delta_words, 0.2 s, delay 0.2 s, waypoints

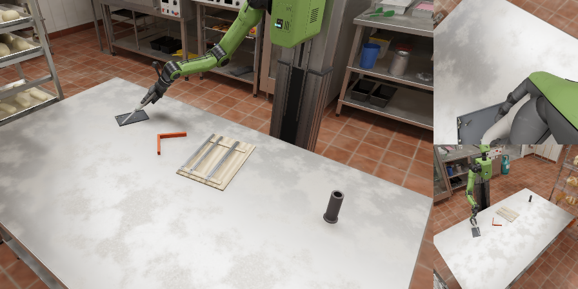R -358 777 1405, -65 53 -54, -13 63 77, 21, tips 17 17 124, 24 53 125, 8 54 125, -10 43 56. Base. Camera 845, 0 59 81, 100 0 0

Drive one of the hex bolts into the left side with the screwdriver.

R left 1 up 5 near 2 tipaway 0 close 15t501520496i498494498m498488494r500499500 B500500499
